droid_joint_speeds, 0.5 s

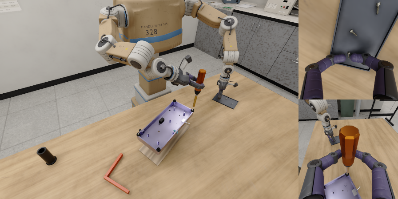R joints 77 25 -57 55 -68 23 130, 549 -79 326, 15 86 -48, 99 -17 0, 22, tips 0 -19 145, 0 19 146. L joints 79 21 -124 61 -51 3 -96, 455 292 1, 5 4 -100, 61 -80 0, 8, tips 0 13 130, 0 -12 130. Torso joints 547. Base. Camera 911 -528 717, -65 35 -68, 49 87 -2

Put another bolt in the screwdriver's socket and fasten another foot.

[0.00, 0.00, 0.00, 0.00, 0.00, 0.00, 0.00, 0.94, 0.000, 0.000, 0.000, 0.000, 0.000, 0.000, 0.00, 0.00, 0.00, 0.00, 0.00, 0.00, 0.00, 1.00, 0.000, -0.012, -0.007, 0.000, 0.014, -0.007, 0.000, 0.000, 0.000, 0.000]
